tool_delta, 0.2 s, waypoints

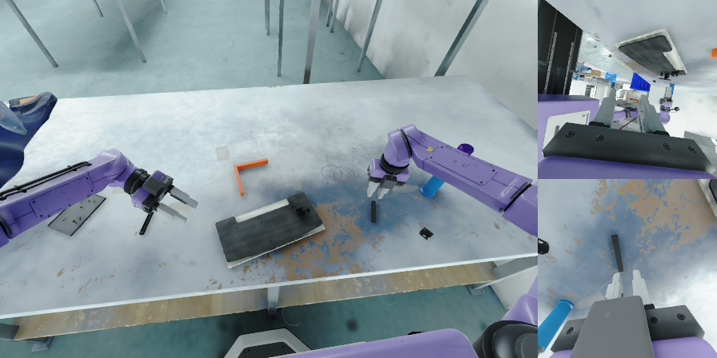R 333 609 429, 0 100 0, -98 0 22, 21. L -209 528 312, 84 41 -34, 38 0 93, 39. Base. Camera 677, 0 78 62, 100 0 0

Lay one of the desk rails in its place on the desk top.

R495481532501500506500 L500500500500500500500 B500500499
